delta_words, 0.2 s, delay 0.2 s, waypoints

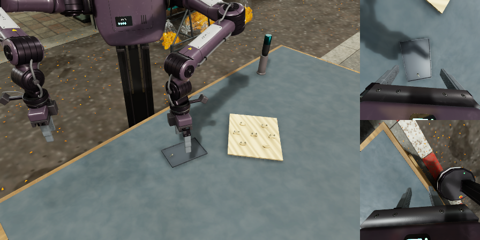R -426 616 686, 0 100 0, -23 0 97, 44. L 6 704 744, 7 99 -12, 28 -13 -95, 110. Base. Camera 772, 0 64 77, 100 1 0

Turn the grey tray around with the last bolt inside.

R down 1 away 1 tipaway 0 open 1 L right 5 down 20 tipaway 6 ccw 11 tipleft 4 B500500500
